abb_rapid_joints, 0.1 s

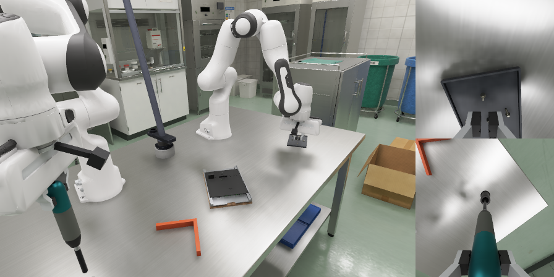R joints -3 -8 -23 127 -4 60 -69, 510 -588 331, 0 1 -100, 71 -71 -1, 31. L joints 2 23 -18 146 28 15 59, 469 520 34, -1 0 -100, -98 -19 1, 8. Camera 964 -655 585, -64 65 -41, 73 69 -5
T_ROB_R: MoveAbsJ [-3.2,-7.7,-23.0,127.0,-3.7,60.3,-69.4], vmax, fine, tool0;
T_ROB_R: g_MoveTo 31.1;
T_ROB_L: MoveAbsJ [2.1,22.7,-18.2,145.6,28.4,14.7,58.6], vmax, fine, tool0;
T_ROB_L: g_MoveTo 8.4;

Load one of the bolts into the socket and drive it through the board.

T_ROB_R: MoveAbsJ [-3.2,-7.8,-23.0,127.0,-3.7,60.4,-69.2], vmax, fine, tool0;
T_ROB_R: g_MoveTo 0.2;
T_ROB_L: MoveAbsJ [0.2,25.3,-15.8,144.3,30.5,13.2,57.1], vmax, fine, tool0;
T_ROB_L: g_MoveTo 9.2;
